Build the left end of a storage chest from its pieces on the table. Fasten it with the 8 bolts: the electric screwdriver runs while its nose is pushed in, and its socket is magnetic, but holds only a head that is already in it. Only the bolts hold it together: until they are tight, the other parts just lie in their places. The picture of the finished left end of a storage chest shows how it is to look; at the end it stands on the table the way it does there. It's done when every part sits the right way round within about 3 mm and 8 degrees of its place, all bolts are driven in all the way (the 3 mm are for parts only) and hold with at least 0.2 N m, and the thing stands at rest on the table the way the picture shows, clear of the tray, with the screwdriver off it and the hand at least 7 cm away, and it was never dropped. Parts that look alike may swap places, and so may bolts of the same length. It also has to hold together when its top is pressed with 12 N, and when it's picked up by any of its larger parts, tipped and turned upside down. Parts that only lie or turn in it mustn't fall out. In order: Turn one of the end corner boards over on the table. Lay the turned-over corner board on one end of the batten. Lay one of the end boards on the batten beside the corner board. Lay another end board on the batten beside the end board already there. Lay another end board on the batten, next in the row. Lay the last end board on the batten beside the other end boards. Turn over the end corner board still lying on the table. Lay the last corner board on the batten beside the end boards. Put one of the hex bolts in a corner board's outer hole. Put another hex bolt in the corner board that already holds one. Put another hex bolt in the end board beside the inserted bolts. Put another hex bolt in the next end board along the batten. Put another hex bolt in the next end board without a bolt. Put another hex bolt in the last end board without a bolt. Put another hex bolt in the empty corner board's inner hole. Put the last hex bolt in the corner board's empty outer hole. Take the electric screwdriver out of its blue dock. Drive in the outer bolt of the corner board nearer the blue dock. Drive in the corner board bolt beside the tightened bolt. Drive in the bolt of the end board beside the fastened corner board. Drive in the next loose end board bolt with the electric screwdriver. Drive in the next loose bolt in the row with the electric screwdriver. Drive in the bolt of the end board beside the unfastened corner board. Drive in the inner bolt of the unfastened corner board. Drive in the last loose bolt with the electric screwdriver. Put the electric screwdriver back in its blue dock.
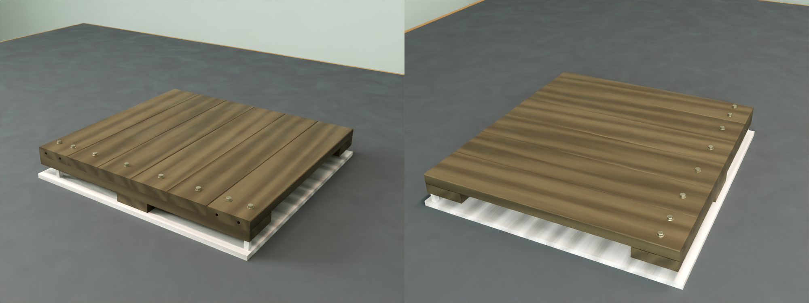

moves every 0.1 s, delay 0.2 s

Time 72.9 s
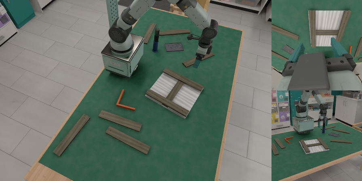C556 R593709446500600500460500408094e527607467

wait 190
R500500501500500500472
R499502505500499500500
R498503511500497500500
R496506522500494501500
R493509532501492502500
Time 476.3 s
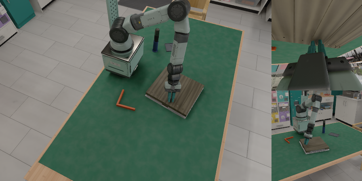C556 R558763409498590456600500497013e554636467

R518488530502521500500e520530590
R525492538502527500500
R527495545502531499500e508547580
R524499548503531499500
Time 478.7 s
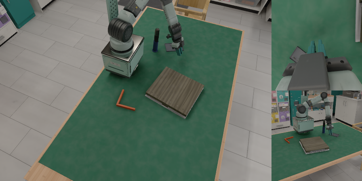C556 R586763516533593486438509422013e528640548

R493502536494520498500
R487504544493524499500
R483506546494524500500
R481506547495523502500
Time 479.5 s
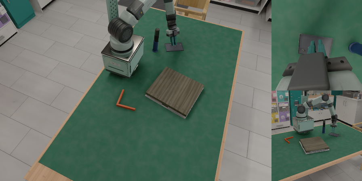C556 R577767549516589457406502467013e538646543

R498501505
hold
hold
hold
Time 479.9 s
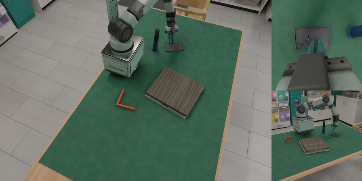C556 R575767554512588455403500475013e538649545

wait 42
R500501500498500499500
R500502500495500499500
R500503500491500498500
R500505499488500497500
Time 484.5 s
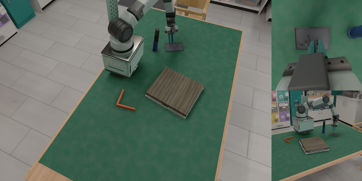C556 R575768553513587452403500475013e537650546

R500506499485500496500
R501506499484500496500
R500506500485500496500
R500505500488500497500
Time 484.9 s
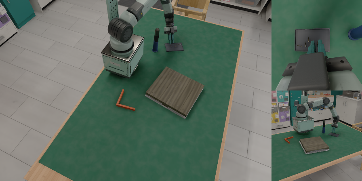C556 R575770553516576438403500475013e533661554

R500505500492500498500
R501505499495500498500
R500505500
R500505501
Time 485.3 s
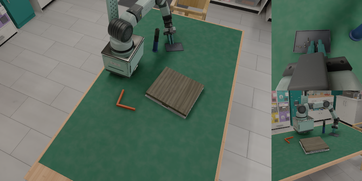C556 R575772553518565427403499475013e531671558

hold
R500502500
hold
R499501500500500500487
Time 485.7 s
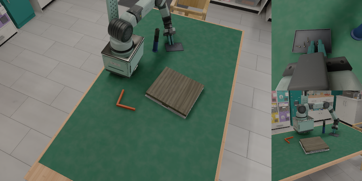C556 R575774553519564426403500475013e531672558

hold
hold
hold
hold
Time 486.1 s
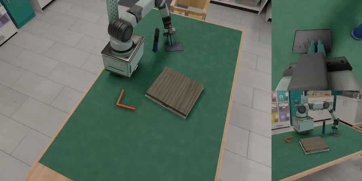C556 R575774553519564426403500475007e531672558

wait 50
R500497499
R501491499
R502481496501499500500
R502470489503497501500
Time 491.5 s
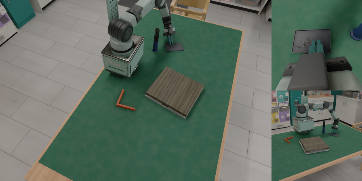C556 R575772553519564426403500475006e531671558

R505470478506493502500
R509477465509490503500
R510486456511488505500
R510491453512486506500e509455467
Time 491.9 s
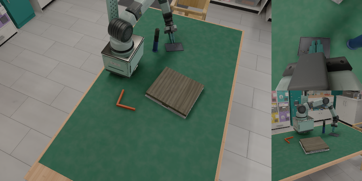C556 R577761544524571434406500466006e531651552

R509493452512485506500
R507493451512485507500
R503493452511485508500
R499493451511484508500
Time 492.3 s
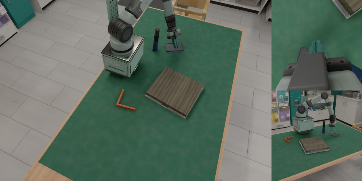C556 R581757521530584455417500444006e534634538

R497495452511484509500
R496497454510485509500
R495498452509484510500
R492498451508484511500
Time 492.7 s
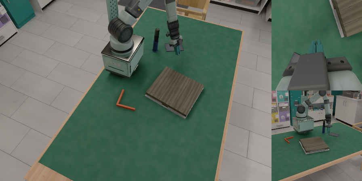C556 R580755501526593476433500426006e535625527

R491498451508484511500e517494461
R490499451508484511500
R488499450507484512500
R488498450505484512500
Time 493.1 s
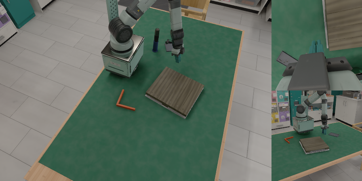C556 R576755480515599492452500412006e542623512

R487498450504483513500
R487499451504483513500
R486499450504484513500
R484500449503484514500
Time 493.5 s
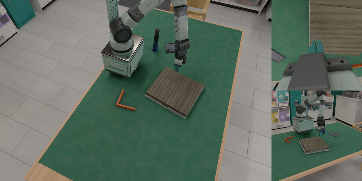C556 R572754462499600500472500404006e549627500

R481501449502483514500
R479502450501483514500
R477503449500483514500e514521476
R475504450499483514500
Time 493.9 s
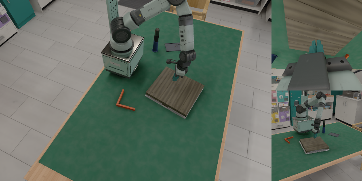C556 R563754437477597501500500400006e556636490

R475505453498484513500
R478506458497485512500e514531494
R484509469498489509500e513531500
R492512484498494504500
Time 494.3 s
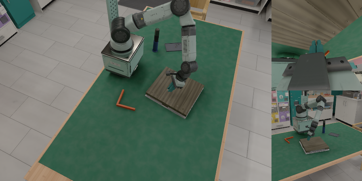C556 R553757418460591491522500403006e561646482

R498510494499498501500
hold
hold
hold
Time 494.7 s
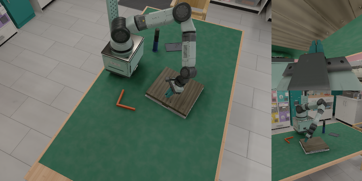C556 R551760415458590489526500403006e564653482

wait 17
R499501500
R497502499
R496503499500499500500
R496504499
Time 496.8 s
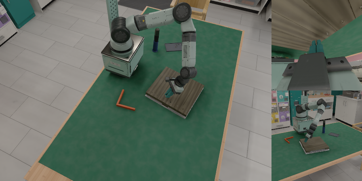C556 R551760415458590489525500403006e564653482

R496504499
R496504498
R497504498
R498503499
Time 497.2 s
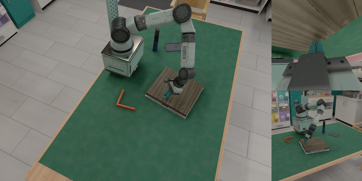C556 R549762415458590488526500404006e564653481

R500502500
R500502500
R500502500
R499501500
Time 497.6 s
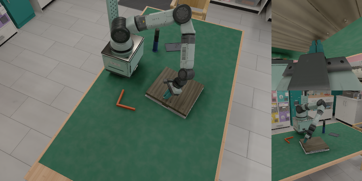C556 R549763415458590489526500404006e564654480

R499501500
hold
R499502500
hold
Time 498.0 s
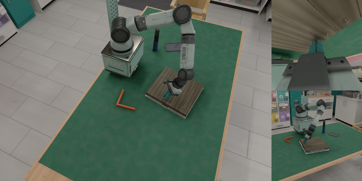C556 R549763415458590488526500404006e564654480

R498502500
R499503500
hold
hold
R501500500
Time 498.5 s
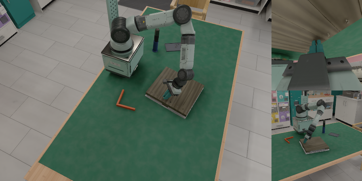C556 R548764415458590489526500404006e564655480

R501501500
hold
R500501500
hold
hold
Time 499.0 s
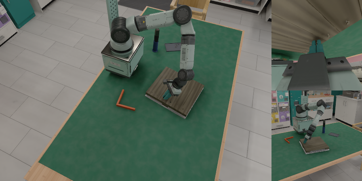C556 R549764415458590489526500404006e564655480

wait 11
R500500500500500500514
R500500500500500500507
hold
hold
hold
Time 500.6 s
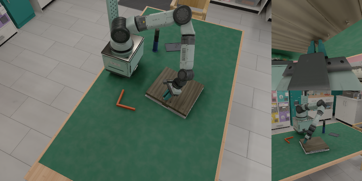C556 R549764415458590489526500404013e564655480

hold
hold
hold
hold
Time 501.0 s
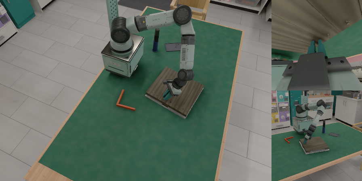C556 R549764415458590489526500404013e564655480

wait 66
R501498500
R501493500
R502488504
R506484516501502498500
R511485529501503496500
R516491540501504495500
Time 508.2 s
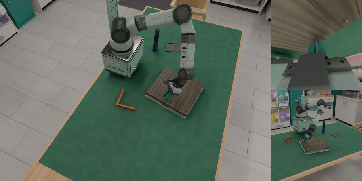C556 R549761416459590489526500403013e563651483

R518497546501504494500e492483527
R519499548502505494500
R518499547502505494500
R518499550502505493500
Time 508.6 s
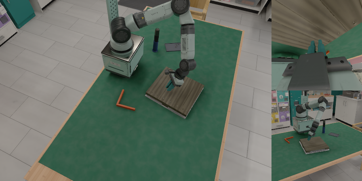C556 R557757436467594493519500402013e560644495

R518499550501504493500
R517501548501504493500e487487525
R517502549501504493500
R517503548501505493500
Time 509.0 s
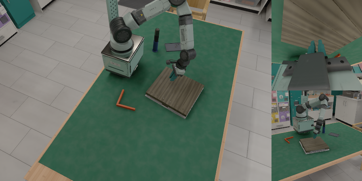C556 R564757454474597496514500401013e554639507

R518503547501505493500
R519504548501505492500
R519505548501504492500
R519504547501504492500
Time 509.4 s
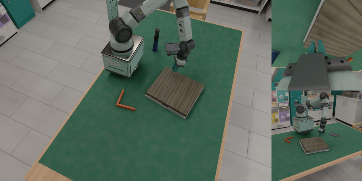C556 R572759477486599499506499400013e549636518

R519504548501504492500e487498522
R519504548500504492500
R518504548500504491500
R516504548500504490500
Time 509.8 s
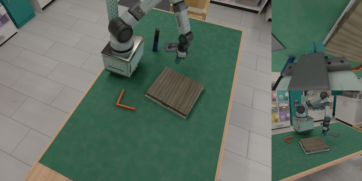C556 R579760495496600500500500400013e543636528

R513504547500504490500
R512505549500503490500
R512506550500503489500
R511506551499503488500e482505523
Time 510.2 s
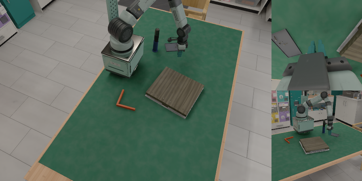C556 R585762515510600499494500400013e536638539

R510505549499502487500
R509505550499502486500
R509506549499502486500
R507505545499502487500
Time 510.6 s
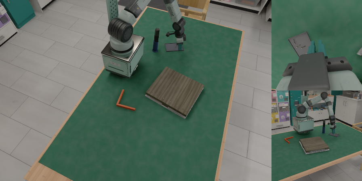C556 R591765539530595497490500401013e528641549

R505504539499501488500
R504503529499501491500
R504502516500501495500
R502501508500500498500
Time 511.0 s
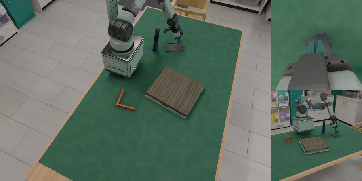C556 R593767555545589494488500401013e517650560

hold
hold
hold
hold
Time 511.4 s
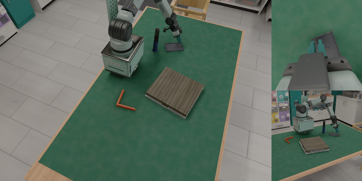C556 R593767557546588494487500401013e515652562

hold
R500500500
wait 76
Re505496496
hold
R500500500500500500497e507494494
R500501501500500498500
